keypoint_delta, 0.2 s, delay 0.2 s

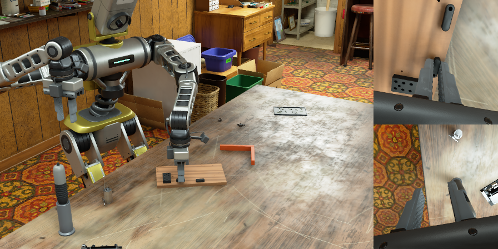R -369 552 1405, 0 100 0, 92 0 -40, 36. L -35 822 1516, -1 100 -1, 7 -1 -100, 9. Base. Camera 853, -1 38 92, 100 2 0

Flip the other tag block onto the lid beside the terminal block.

R500500500 L500506500499501504500501495
